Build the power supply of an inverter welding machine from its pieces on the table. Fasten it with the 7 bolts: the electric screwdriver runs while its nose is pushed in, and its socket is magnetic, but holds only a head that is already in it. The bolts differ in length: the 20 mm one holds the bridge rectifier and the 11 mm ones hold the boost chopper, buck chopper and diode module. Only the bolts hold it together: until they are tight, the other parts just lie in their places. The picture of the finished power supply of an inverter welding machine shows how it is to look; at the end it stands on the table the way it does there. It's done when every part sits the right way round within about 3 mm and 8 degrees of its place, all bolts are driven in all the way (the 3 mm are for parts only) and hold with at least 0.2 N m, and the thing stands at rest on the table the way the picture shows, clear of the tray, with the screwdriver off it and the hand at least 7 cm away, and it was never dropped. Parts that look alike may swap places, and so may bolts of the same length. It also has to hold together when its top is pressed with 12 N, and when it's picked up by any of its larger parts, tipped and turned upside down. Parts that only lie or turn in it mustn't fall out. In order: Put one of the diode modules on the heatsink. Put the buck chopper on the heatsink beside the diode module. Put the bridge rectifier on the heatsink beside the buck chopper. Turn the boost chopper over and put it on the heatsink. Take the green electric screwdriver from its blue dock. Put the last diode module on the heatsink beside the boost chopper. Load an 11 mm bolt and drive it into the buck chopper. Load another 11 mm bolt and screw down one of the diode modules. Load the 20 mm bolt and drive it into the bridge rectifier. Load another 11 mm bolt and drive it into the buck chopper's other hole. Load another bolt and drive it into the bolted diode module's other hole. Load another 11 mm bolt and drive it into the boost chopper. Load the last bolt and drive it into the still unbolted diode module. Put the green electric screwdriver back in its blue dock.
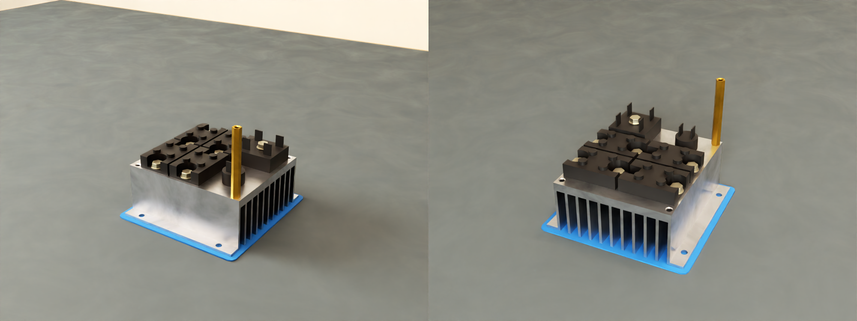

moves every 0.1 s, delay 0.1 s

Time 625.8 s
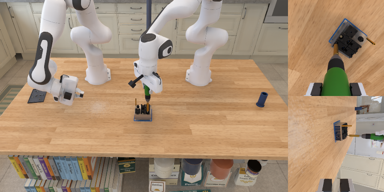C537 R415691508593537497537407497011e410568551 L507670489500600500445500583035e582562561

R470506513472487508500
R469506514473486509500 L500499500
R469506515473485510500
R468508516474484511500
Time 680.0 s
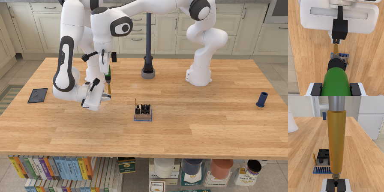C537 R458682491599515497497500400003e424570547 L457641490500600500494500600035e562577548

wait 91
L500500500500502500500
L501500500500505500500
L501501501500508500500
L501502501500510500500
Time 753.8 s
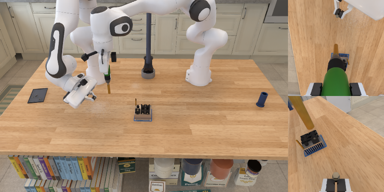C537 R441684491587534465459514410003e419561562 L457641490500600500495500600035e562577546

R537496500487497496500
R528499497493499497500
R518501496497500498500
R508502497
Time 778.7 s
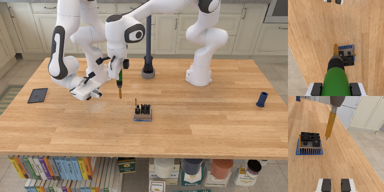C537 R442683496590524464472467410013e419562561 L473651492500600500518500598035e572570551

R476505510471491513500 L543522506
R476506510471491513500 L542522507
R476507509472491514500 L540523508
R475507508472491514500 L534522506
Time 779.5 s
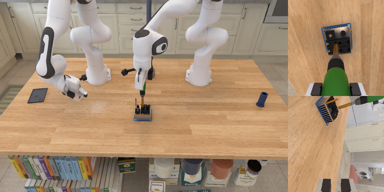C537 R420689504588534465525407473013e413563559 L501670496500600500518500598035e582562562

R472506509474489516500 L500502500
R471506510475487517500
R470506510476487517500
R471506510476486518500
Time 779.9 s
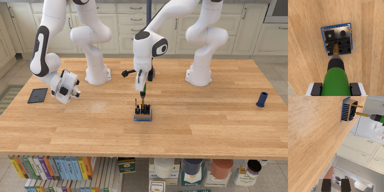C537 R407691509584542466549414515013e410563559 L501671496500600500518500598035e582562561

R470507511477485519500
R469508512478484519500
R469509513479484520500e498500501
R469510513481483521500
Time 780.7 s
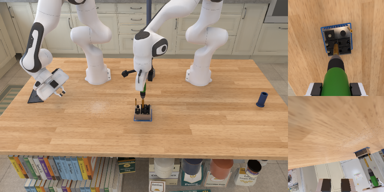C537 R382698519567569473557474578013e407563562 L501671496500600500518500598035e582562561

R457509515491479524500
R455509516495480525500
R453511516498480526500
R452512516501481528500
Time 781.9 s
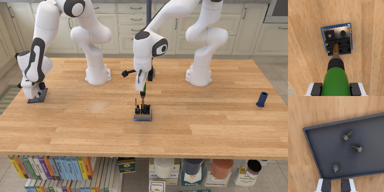C537 R337713536500600500504500600013e405572546 L501671496500600500518500598035e582562561

hold
hold
hold
hold
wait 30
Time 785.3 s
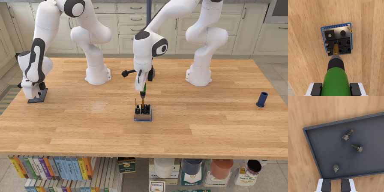C537 R337713536500600500505500600013e405572546 L501671496500600500518500598035e582562561

hold
hold
hold
hold
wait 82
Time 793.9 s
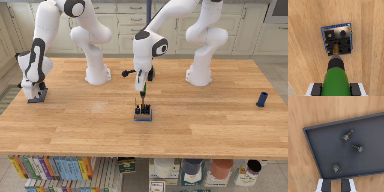C537 R337713536500600500505500600013e405572546 L501671496500600500518500598035e582562561

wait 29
R500501500
R501504500 L500500500
R501507499 L500501500
R501510499500499500500 L500502500
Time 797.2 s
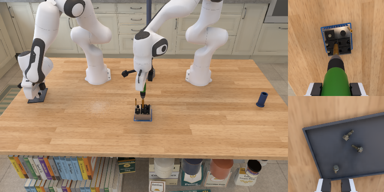C537 R338714536500600500505500600013e405573545 L501671496500600500518500598035e582562561

R500511499 L500503500
R500510500 L500503501
R500508501 L500504501
R500506501 L500503501
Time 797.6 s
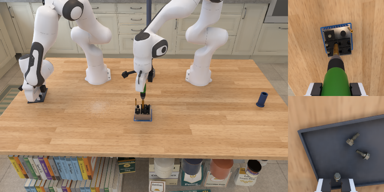C537 R338718536500600500504500600013e402576542 L501672497500600500518500598035e582562560

R501503499 L501502501
hold
hold
L500500500
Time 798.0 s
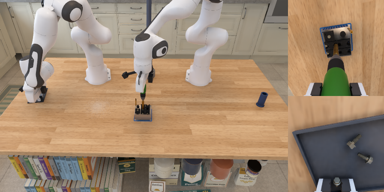C537 R338719535500600500504500600013e402576542 L501673497500600500518500598035e582562560

R500500500500500500495
hold
hold
R500500500500500500497
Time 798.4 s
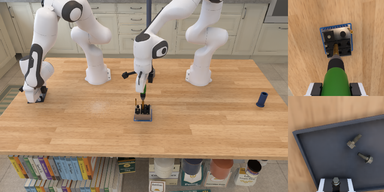C537 R338719535500600500504500600009e402576542 L501673497500600500518500598035e582562560

hold
hold
hold
hold
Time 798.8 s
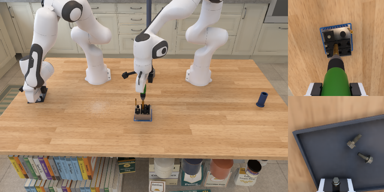C537 R338719535500600500504500600009e402576542 L501673497500600500518500598035e582562560

hold
R498500501
R497499501
R497499502
R497499502e502501498
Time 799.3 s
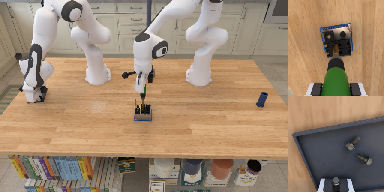C537 R337719536500600500504500600009e402576542 L501673497500600500518500598035e582562560

R497500502
R498500501500500500505
hold
hold
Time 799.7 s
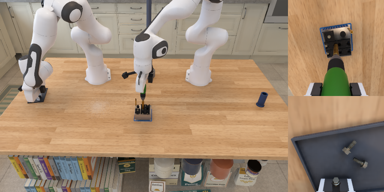C537 R336719536500600500504500600009e402577541 L501673497500600500518500598035e582562560

hold
hold
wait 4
R501500500
R503500500
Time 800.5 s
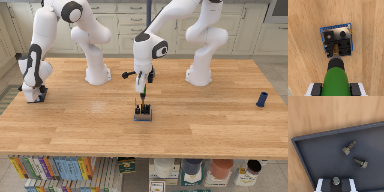C537 R336719536500600500504500600014e402577541 L501673497500600500518500598035e582562560

R504500500
R504500500
R503501499
R503502499
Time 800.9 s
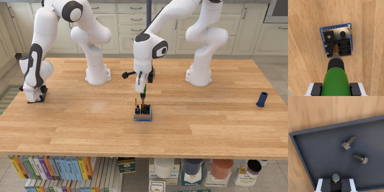C537 R338719536500600499504501600014e402576541 L501673497500600500518500598035e582562560

hold
R501500500
hold
hold
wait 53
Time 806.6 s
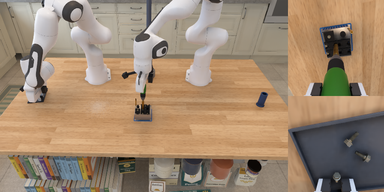C537 R339719536500600500504500600014e403576541 L501673497500600500518500598035e582562560

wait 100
R500500500500500500487
L501501500
L501503500
L501505500
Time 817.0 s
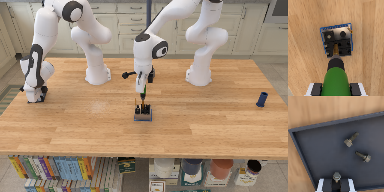C537 R339719536500600500504500600004e403576541 L501674497500600500518500598035e581562560

L500505500
L500504500
L501505500
R500497500 L501505500
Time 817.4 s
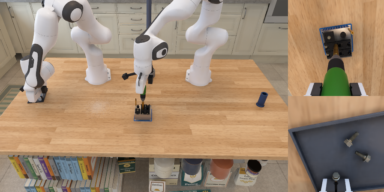C537 R339719536500600500504500600003e403576541 L501675497500600500518500598035e581563559

R500494500 L500504501
R501492500 L500504501
R501492500
R501492500 L501504500
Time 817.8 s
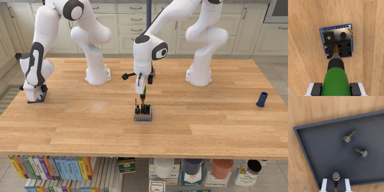C537 R339716536500600499504501600003e404574544 L501675497500600500518500598035e581563559

R501494500 L501504500
R500496500
hold
L501504500
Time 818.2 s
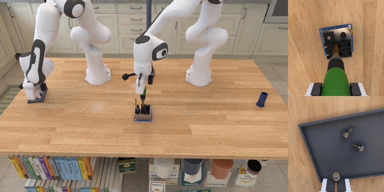C537 R339714536500600499504501600003e405573545 L501675497500600501518499598035e581563558

hold
L501505500
hold
hold
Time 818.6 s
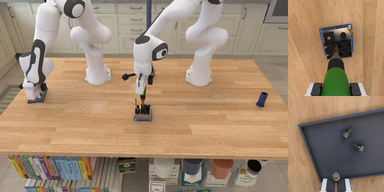C537 R339714536500600500504500600003e405573545 L501676497500600501518499598035e581563558

L501504500
hold
hold
L501505501
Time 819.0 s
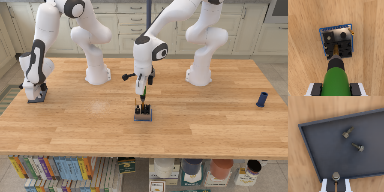C537 R339714536500600500504500600003e405573545 L501676497500600501518499598035e581563558

L500505501
hold
hold
hold
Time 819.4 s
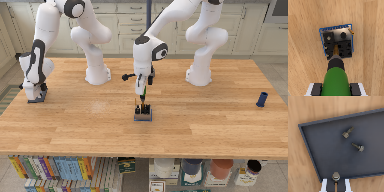C537 R339714536500600500504500600003e405573545 L500676497500600500518499598035e581563558

L501503500
L501503500
hold
hold
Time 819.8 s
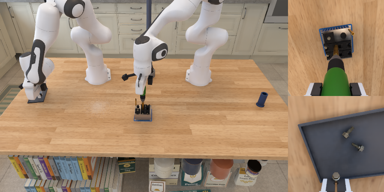C537 R339714536500600500504500600003e405573545 L500676497500600501518499598035e581563558

hold
hold
hold
hold
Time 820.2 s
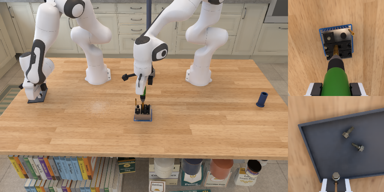C537 R339714536500600500504500600003e405573545 L500676497500600501518499598035e581563558

hold
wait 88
L501503500
R501498499499501495500 L501500500
R503495499496503489500 L501496500
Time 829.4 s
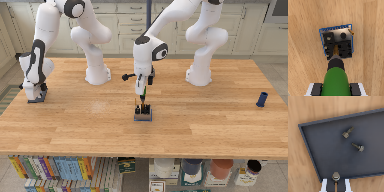C537 R339714536502600499504501600003e405573546 L500676497500600501518499598035e581563558

R506491498494507482500 L499490500
R509488497493511476500 L496482500500499499500
R513485495494515473500 L487474498500498499500
R515484494496518473500 L479473496500497500500
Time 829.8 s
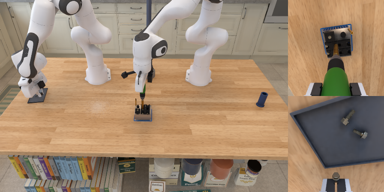C537 R343710535532594488521506598003e400570552 L498670496500600500517500599035e581562560

R519485492499519473500e490502502 L471473495500496500500
R523486492503520473500 L465471495500495500500
R525486491506521474500 L461470495500495500500
R526486490509521475500 L462469494500494500500
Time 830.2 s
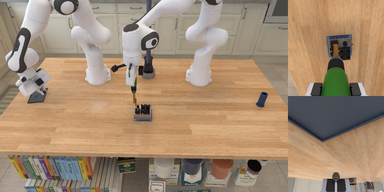C537 R352704531559578477548489587003e396570553 L484658495501600501510499600035e578565557

R529488489511520476500 L463471494500494500500
R531489488514520476500 L462472494499494500500
R532489488516519477500 L461473494499495500500
R533489487518518478500 L462473495500495501500
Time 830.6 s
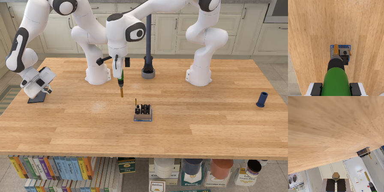C537 R363700527573562471561459568003e396571552 L470647492501600500502500600035e572569552

R534490487519517479500 L468479496500495501500
R535490487520516480500e508499497 L475487497500496500500
R535490486522516481500 L484497497
R535490486523515481500 L492503498499499500500
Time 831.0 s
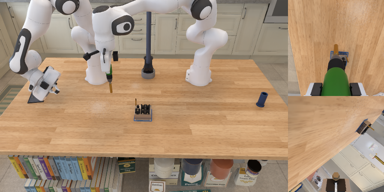C537 R379695520582546467555422530003e399570552 L457640491501600501495499600035e563577547

R536491486524513482500 L497504499
R538492485524512482500
R538491484525512483500 L500499500500500501500
R536490485526512484500
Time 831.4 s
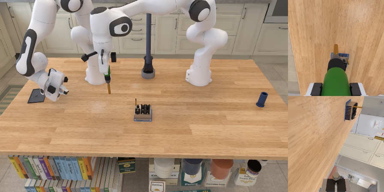C537 R395691514587536466534407488003e404568553 L457641491500600500495500600035e562577546

R537490485526511485500
R538490485526511485500
R540491485527510485500
R543492485528510485500
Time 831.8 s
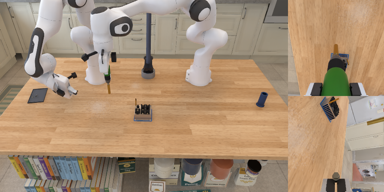C537 R411687507589529465507415448003e409565557 L457641491500600500495500600035e562577547

R544492485528509486500
R545492486528509487500
R545493487528509487500
R545494487528509487500
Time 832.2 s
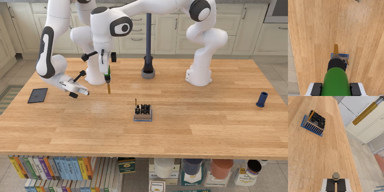C537 R430684501590525464483445418003e414562560 L457641491500600500495500600035e562577547

R543494485528508488500
R540495484528507488500
R537497485525507490500
R534499488520506492500
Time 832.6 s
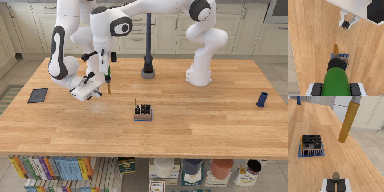C537 R448682494591523464467487407003e419562561 L457641491500600500495500600035e562577547

R528500490512504495500
R521502492505502498500
R512502494502501500500
hold
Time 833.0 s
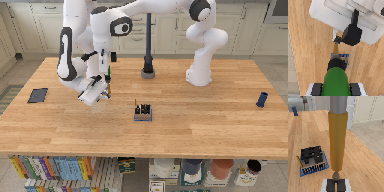C537 R457682491590523464463500407003e423562560 L457641491500600500495500600035e562577547

hold
hold
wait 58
L500500500500498500500
L500501500500494500500
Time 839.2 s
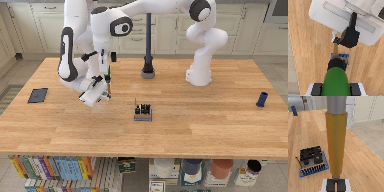C537 R457682491590523464463500407003e423562560 L457641491500600500494500600035e562577547

L500503500500490500500
R500499500 L501504500500486500500
L501504501500485500500
L500504500500488500500
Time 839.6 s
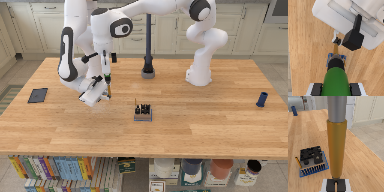C537 R457682491590523464463500407003e423562560 L457643490500600500480500598035e562577547

L500504500500492500500
L501503499500494500500
L501502500500493500500
L500501501500490500500
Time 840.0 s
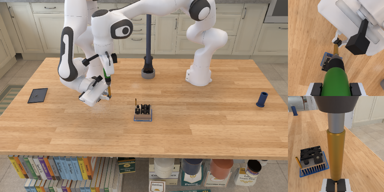C537 R457682491590523464463500407003e423562560 L457644490500600500466500594035e562577547

R500500500 L500499501500487500500
L500500500500485500500
L500500500501485500500
L499500500501487500500
